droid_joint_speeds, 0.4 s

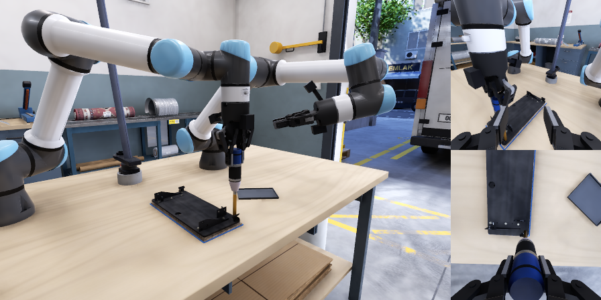R joints 33 31 71 102 89 31, 571 77 206, -1 1 -100, -4 100 1, 35. L joints -6 46 45 18 58 9, 618 218 293, -75 -62 -24, -64 77 0, 50. Camera 1067 -408 379, -72 66 -22, 67 74 0

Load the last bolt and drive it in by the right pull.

[0.00, 0.00, 0.00, 0.00, 0.00, 0.00, 0.70, 0.00, 0.00, 0.00, 0.00, 0.00, 0.00, 0.41]
